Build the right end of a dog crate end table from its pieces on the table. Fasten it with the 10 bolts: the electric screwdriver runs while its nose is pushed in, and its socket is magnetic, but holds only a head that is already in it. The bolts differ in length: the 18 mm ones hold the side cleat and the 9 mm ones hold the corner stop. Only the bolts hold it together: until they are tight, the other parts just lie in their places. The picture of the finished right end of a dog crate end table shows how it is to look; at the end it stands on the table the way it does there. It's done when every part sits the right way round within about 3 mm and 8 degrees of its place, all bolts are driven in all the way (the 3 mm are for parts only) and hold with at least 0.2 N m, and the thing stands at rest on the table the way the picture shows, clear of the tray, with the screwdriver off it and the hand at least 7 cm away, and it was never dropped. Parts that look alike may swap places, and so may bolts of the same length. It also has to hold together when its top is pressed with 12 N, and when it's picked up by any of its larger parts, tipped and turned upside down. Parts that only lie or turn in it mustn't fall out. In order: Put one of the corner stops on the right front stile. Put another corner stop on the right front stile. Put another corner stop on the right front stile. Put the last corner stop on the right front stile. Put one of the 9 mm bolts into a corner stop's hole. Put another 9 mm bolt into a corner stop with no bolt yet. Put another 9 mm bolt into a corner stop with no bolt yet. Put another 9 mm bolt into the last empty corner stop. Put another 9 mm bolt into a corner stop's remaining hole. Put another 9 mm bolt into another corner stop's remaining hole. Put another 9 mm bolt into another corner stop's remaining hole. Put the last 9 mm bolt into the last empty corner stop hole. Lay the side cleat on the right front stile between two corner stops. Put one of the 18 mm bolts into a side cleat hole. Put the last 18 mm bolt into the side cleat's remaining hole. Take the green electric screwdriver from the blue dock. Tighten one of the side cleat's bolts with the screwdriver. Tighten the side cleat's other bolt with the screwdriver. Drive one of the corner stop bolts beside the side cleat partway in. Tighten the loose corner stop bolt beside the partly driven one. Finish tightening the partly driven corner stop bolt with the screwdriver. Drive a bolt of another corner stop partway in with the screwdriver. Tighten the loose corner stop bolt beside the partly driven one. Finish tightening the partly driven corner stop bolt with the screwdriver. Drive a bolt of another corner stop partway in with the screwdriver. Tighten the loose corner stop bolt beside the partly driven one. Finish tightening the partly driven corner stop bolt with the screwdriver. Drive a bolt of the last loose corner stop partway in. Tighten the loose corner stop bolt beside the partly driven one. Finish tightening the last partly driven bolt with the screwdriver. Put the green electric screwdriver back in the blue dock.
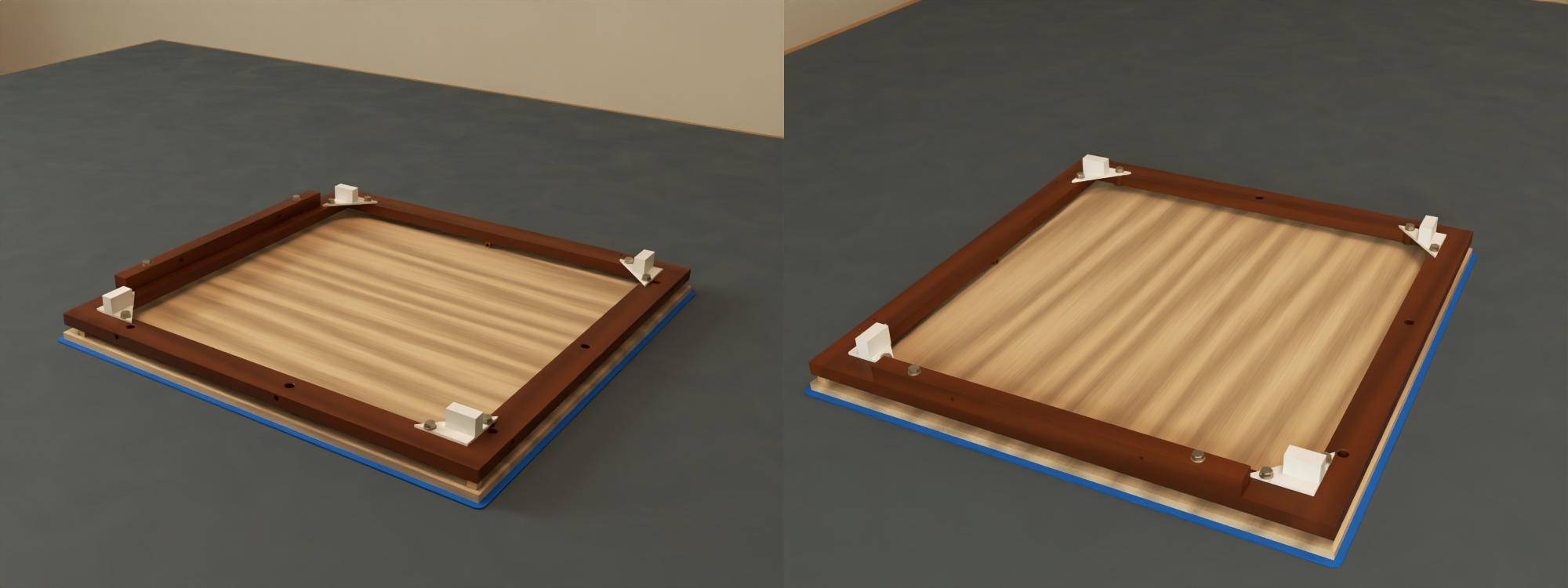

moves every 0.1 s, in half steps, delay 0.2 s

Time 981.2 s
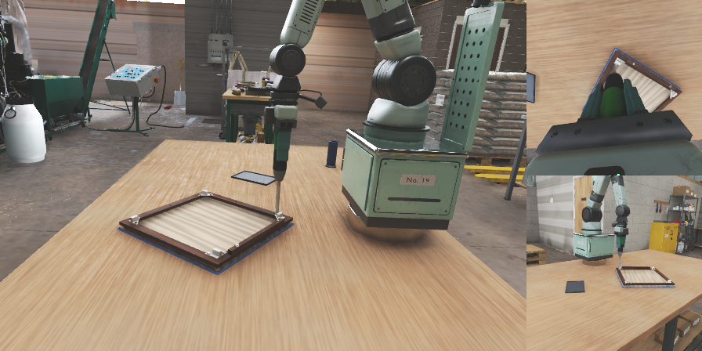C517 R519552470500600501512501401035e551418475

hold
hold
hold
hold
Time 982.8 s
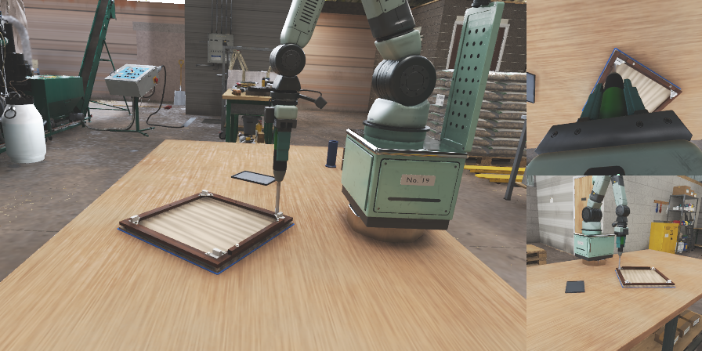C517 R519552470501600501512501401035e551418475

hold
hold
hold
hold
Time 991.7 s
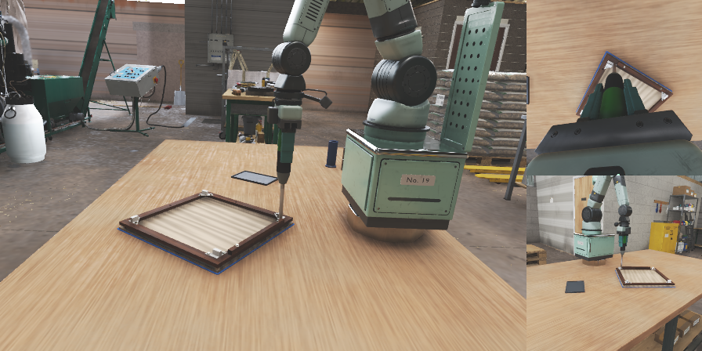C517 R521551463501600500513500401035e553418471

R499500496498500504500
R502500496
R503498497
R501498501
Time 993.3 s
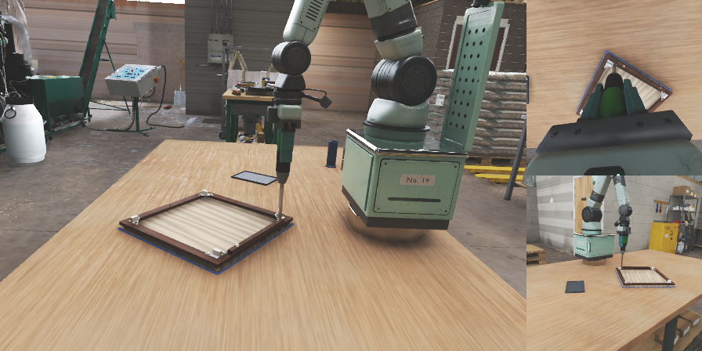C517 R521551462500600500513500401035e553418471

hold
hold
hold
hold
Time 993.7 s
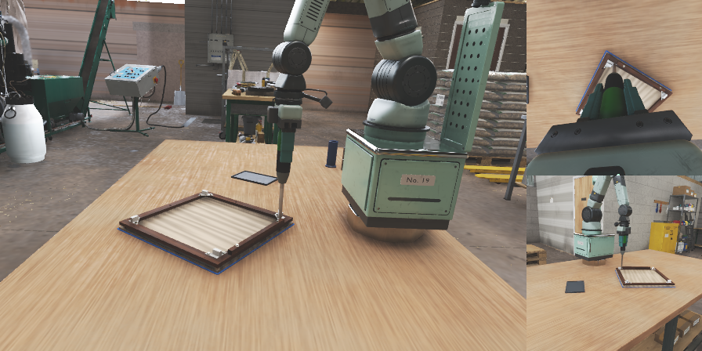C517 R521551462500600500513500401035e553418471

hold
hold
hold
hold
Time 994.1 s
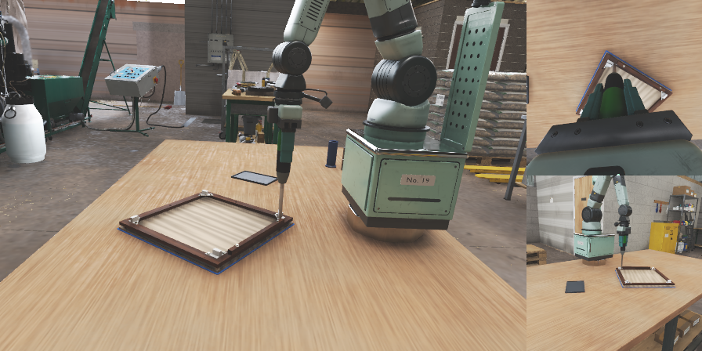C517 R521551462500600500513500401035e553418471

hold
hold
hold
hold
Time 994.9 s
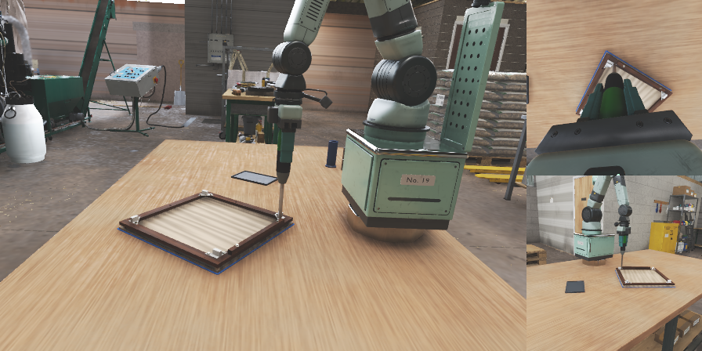C517 R521551462500600500513500401035e553418471

hold
hold
hold
R499504501
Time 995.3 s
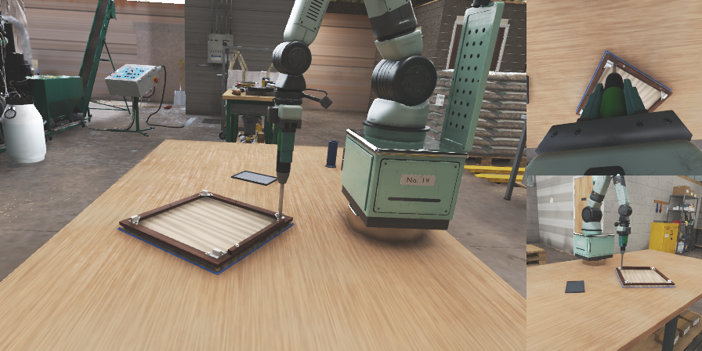C517 R521551462500600500513500401035e553418471

R499508501
R500508500
R500508500
R500508500
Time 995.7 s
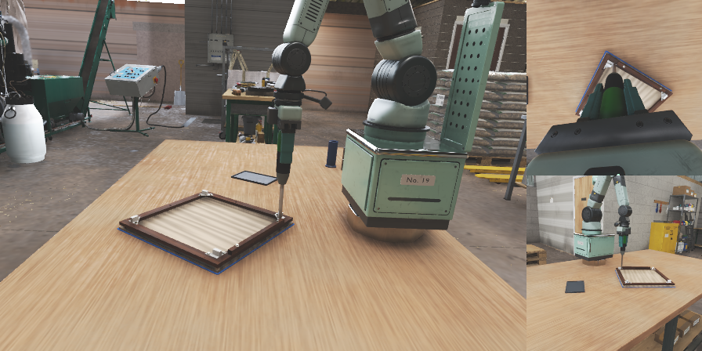C517 R521552462500600500513500401035e552418471

R500510500
hold
R499508501
hold
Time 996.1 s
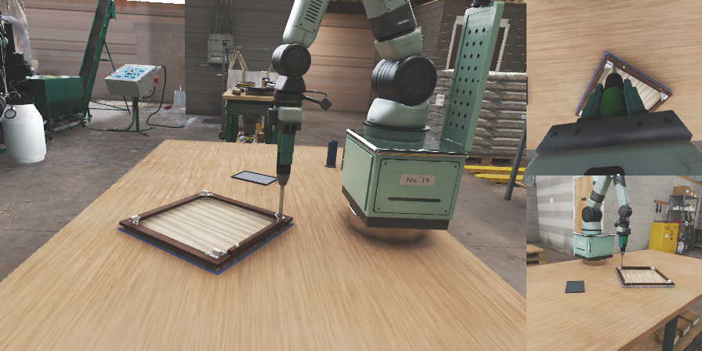C517 R521552462501600500513500401035e552418471

hold
hold
hold
hold
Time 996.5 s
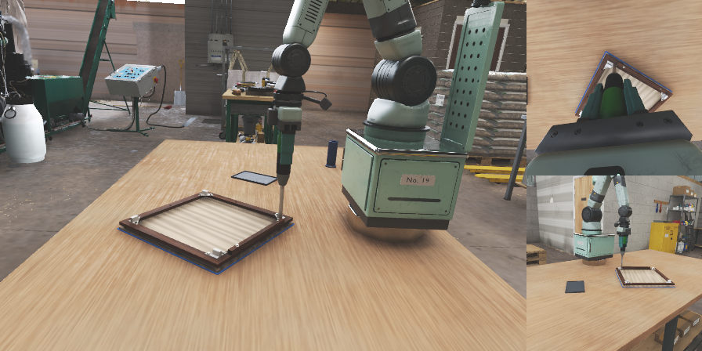C517 R521552462501600500513500401035e552418471

hold
hold
hold
hold
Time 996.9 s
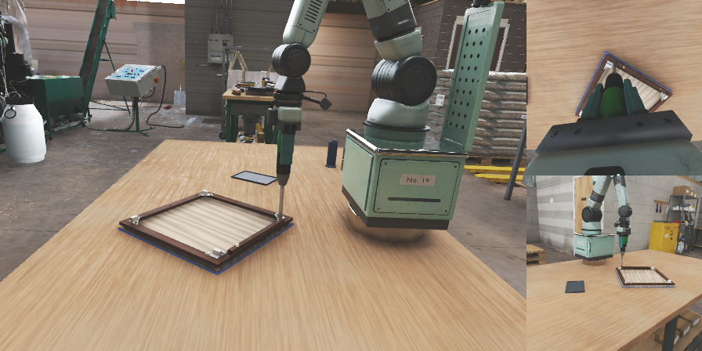C517 R521552462501600500513500401035e552418471

hold
R499504501
R499502501
R499500501
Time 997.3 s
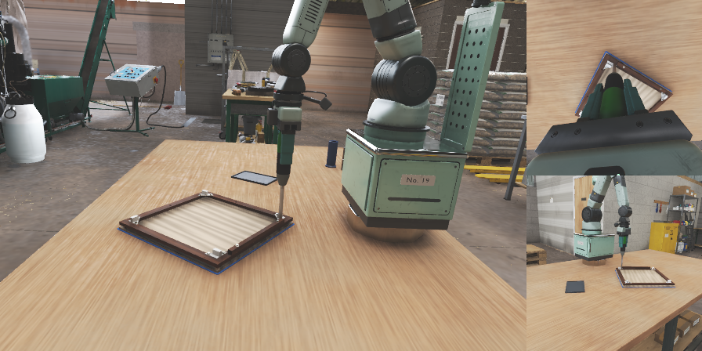C517 R521552462501600500513500401035e552418471

hold
hold
hold
hold
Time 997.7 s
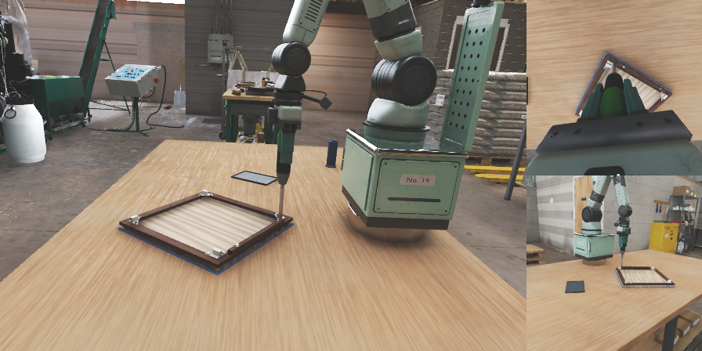C517 R521552462501600500513500401035e552418472

hold
hold
hold
hold
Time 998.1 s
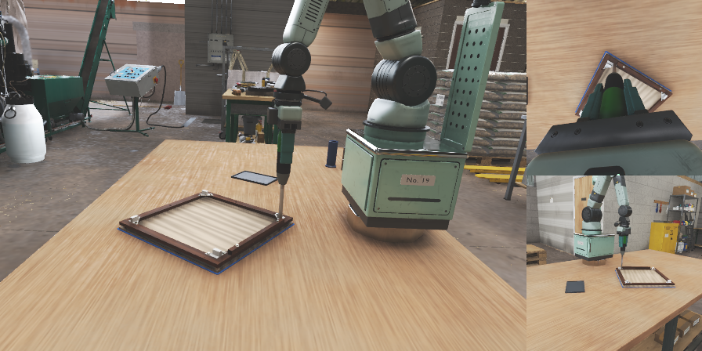C517 R521552462501600500513500401035e552418471

hold
hold
hold
hold
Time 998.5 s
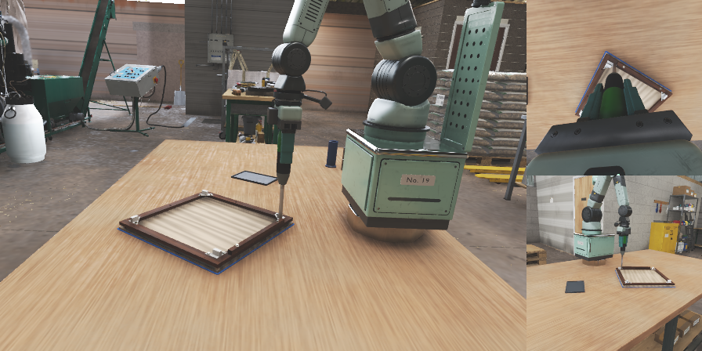C517 R521552462501600500513500401035e552418472

hold
hold
hold
hold
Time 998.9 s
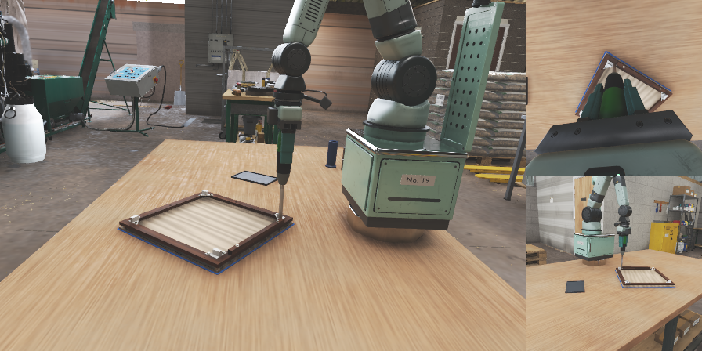C517 R521552462501600500513500401035e552418472

hold
hold
hold
hold
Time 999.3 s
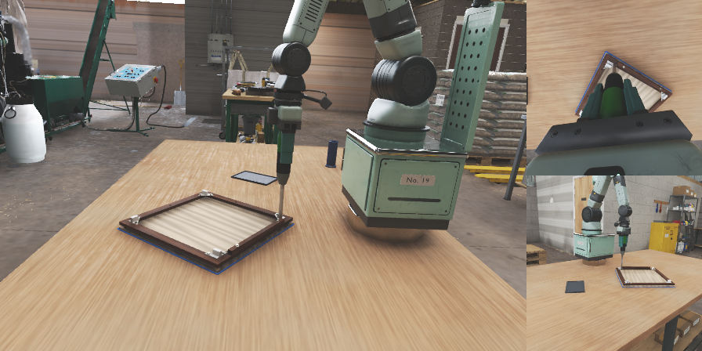C517 R521552462501600500513500401035e552418472

hold
hold
hold
hold
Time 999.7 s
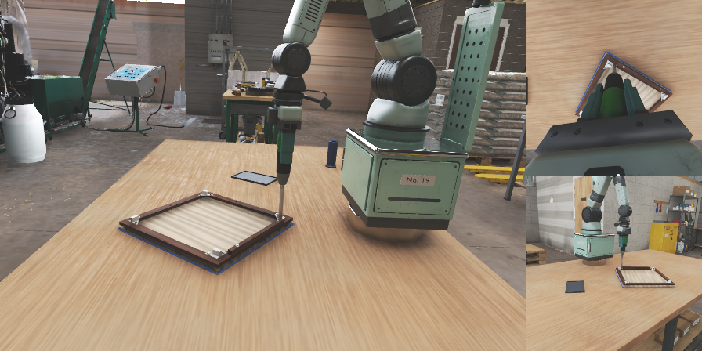C517 R521552462501600500513500401035e552418472

hold
hold
hold
hold
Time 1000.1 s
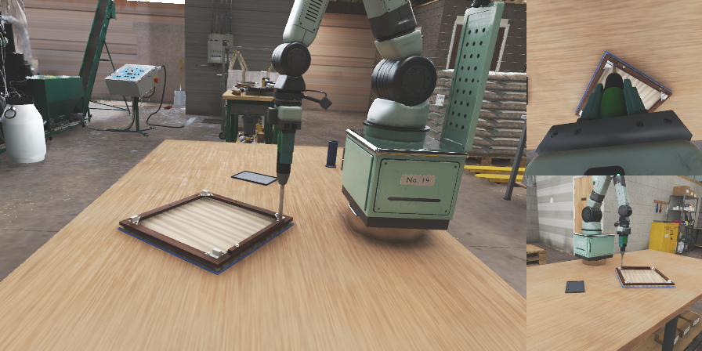C517 R521552462501600500513500401035e552418472

R499502501
R500498500
R500494500
hold
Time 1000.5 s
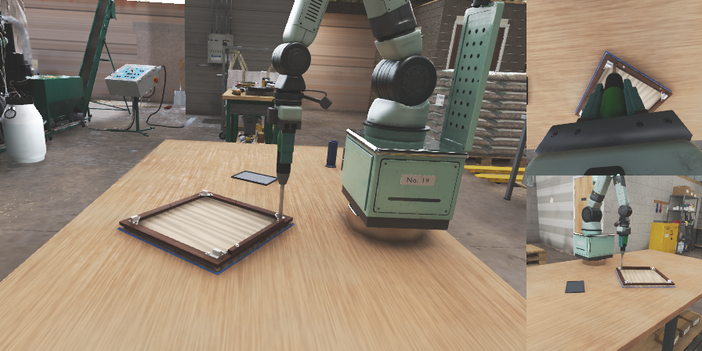C517 R521551462501600500513500401035e552418472

hold
hold
hold
hold
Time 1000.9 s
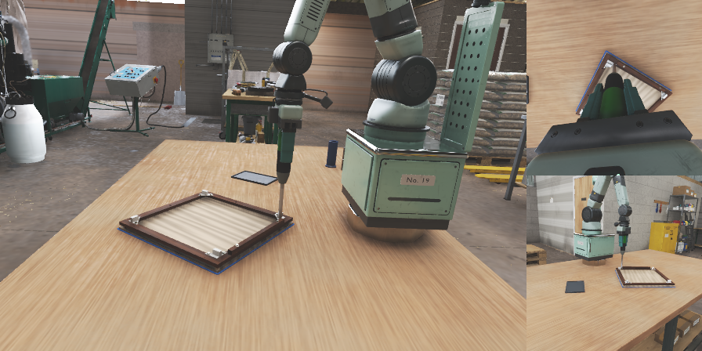C517 R521551462500600500513500401035e553418471

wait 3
R502500496503500503500
R504500493506500503500
R506500492507500504500
R506500489507500504500
R506500489507500504500
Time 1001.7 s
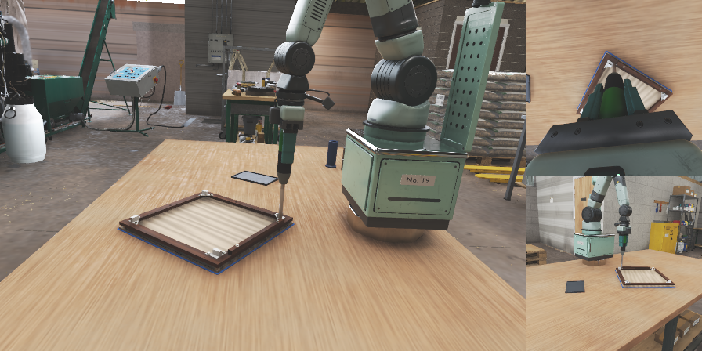C517 R522551461499600503513503401035e554417469

R506500489505500506500
R506500489505500506500
R507500490507500504500
R507500490507500504500
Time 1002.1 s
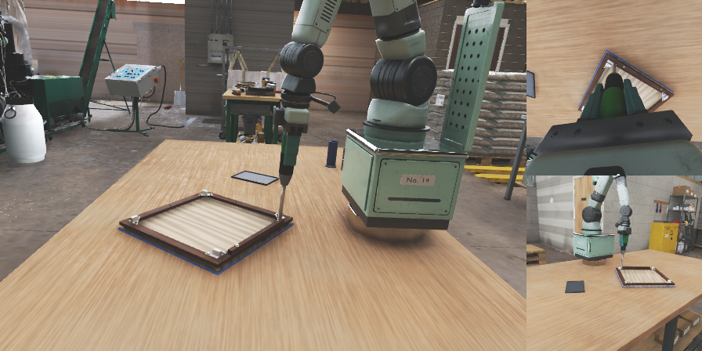C517 R523551459495600508512509401035e556417463

R505500490506500503500
R503500494504500502500
R501500499
R501500499
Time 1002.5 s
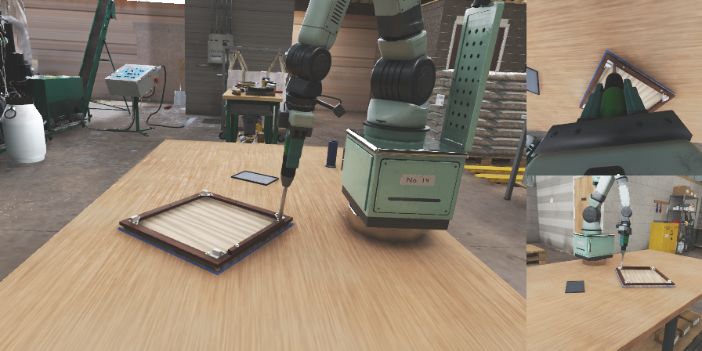C517 R524552457492599513512514402035e559418457

hold
hold
hold
hold
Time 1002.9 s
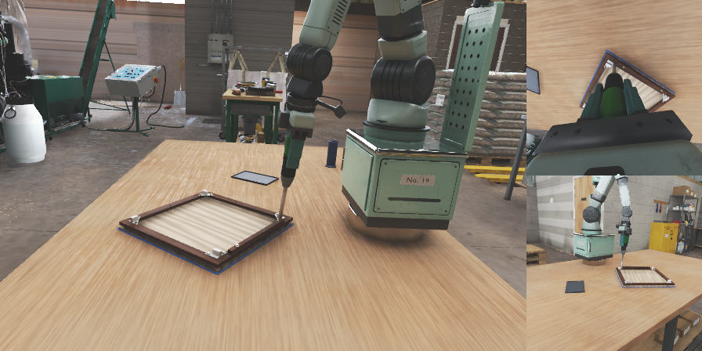C517 R524552457491599514512515402035e559418455

hold
hold
hold
hold
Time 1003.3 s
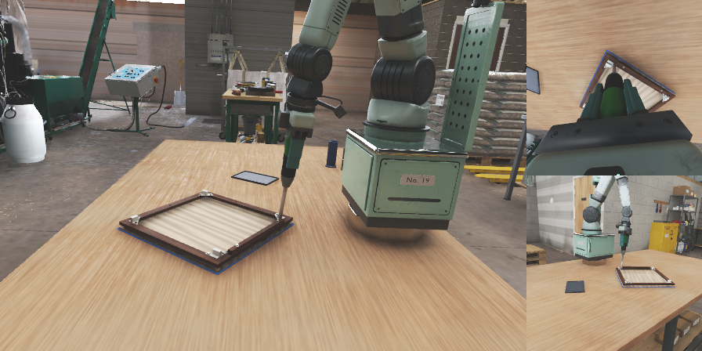C517 R524552457491599514512515402035e559418455

hold
R500500500
hold
hold
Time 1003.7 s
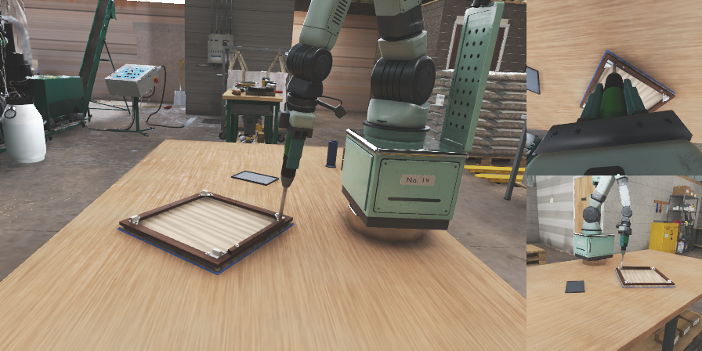C517 R524552457491599514512515402035e559418455

hold
hold
hold
hold
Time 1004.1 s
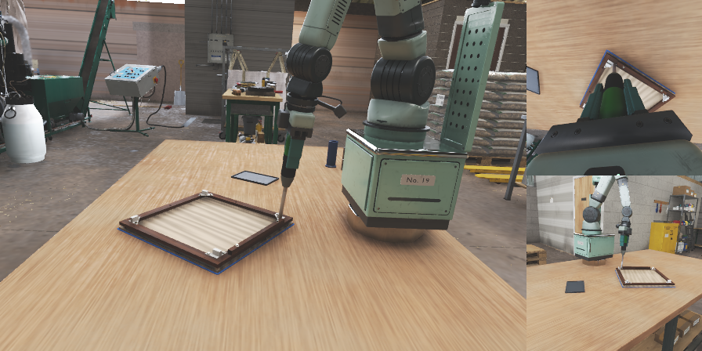C517 R524552457492599514512515402035e559418456

hold
R499500501497500500500
R496500504494500497500
R494498505493500496500
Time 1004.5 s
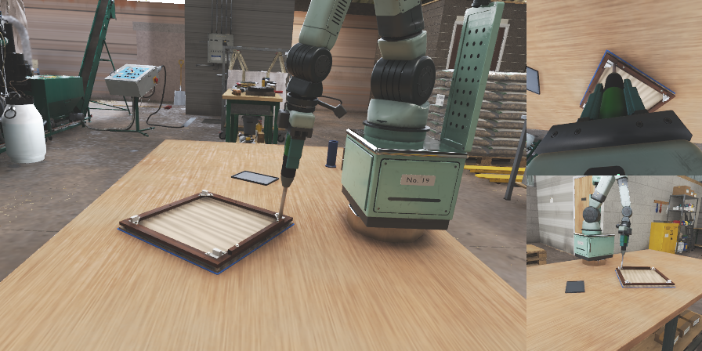C517 R524552457492599514512515402035e559418456

R494500508492500497500
R494500508490500495500
R494500508490500495500
R494500508493500496500
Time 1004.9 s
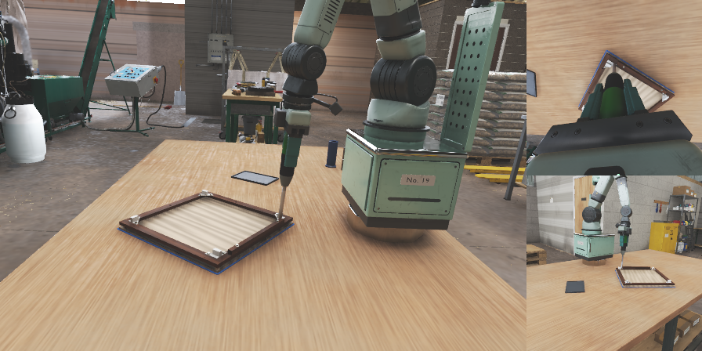C517 R523552459495599509512510401035e557418460

R494500508493500496500
R493500510492500497500
R494500511492500497500
R496500507494500497500
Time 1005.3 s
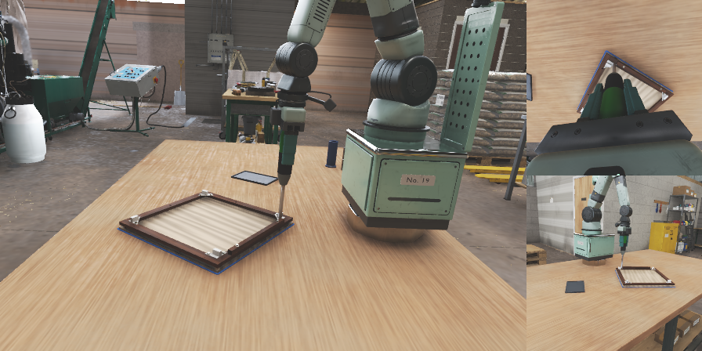C517 R522551461498600504513504401035e554418467

hold
hold
hold
hold
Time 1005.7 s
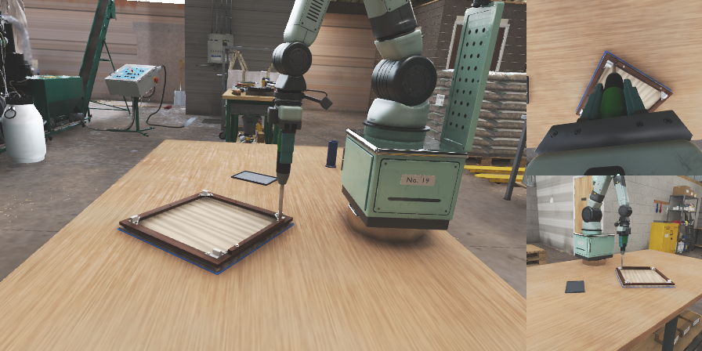C517 R521551462500600501512501401035e553418471

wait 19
R500502500
R500504500
R500506500
R500508500
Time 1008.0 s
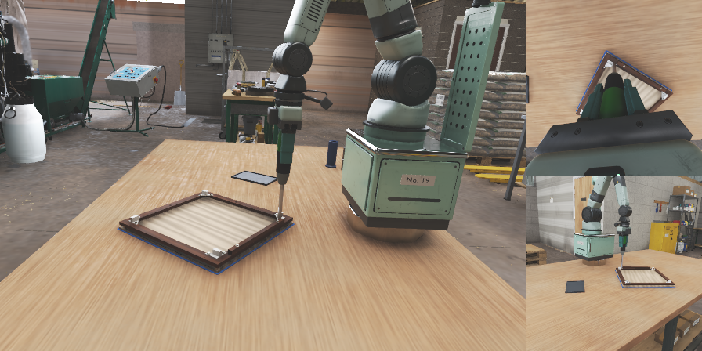C517 R521552462500600501513501401035e553418471

R501508499
R501508499
hold
hold
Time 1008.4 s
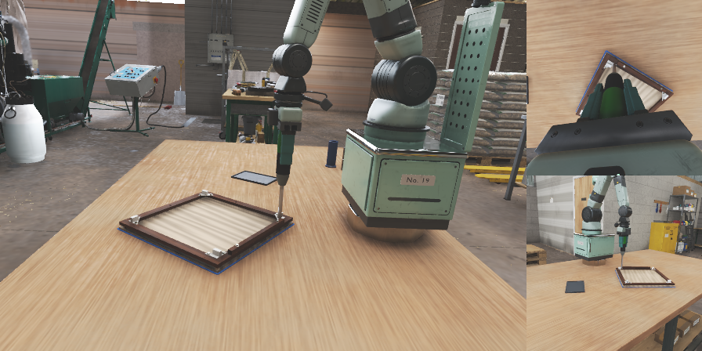C517 R521552462500600501512501401035e552418471

hold
hold
hold
hold
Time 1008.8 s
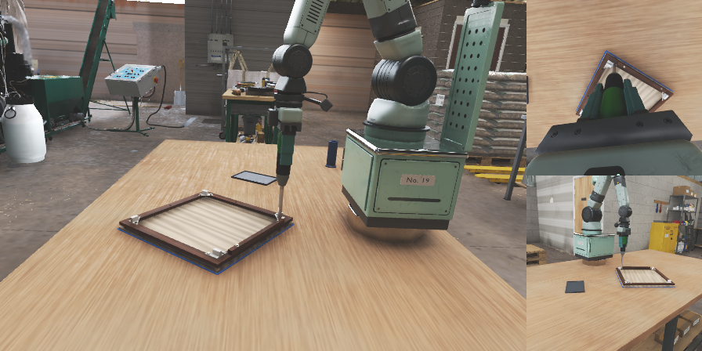C517 R521552462500600501513501401035e552418470

hold
hold
hold
hold
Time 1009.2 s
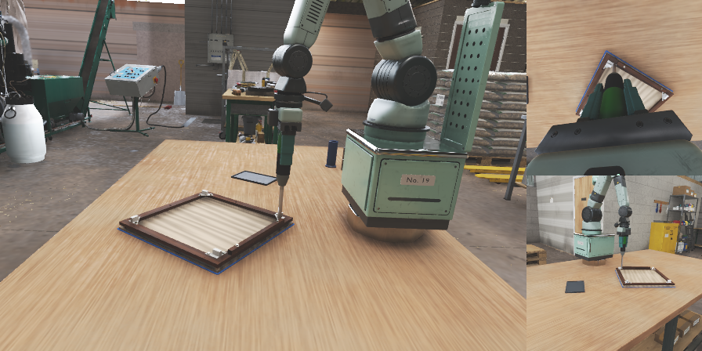C517 R521552462500600501513501401035e552418470

hold
hold
R500502500
R500500500
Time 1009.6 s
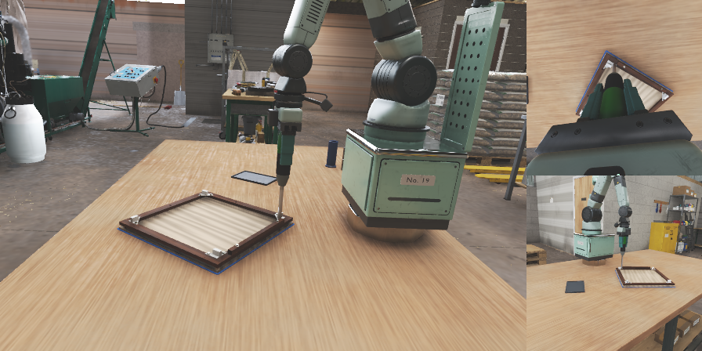C517 R521552462500600501513501401035e552418470

R500498500
hold
hold
hold
